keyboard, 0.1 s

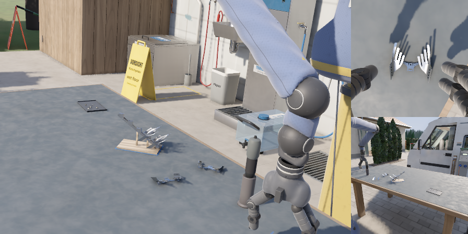R 299 597 935, 3 99 12, 81 4 -59, 104, tips 0 -64 176, 15 62 178, -15 62 178. Base. Camera 657, 3 32 95, 100 -8 0

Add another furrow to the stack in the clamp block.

> d1 f7
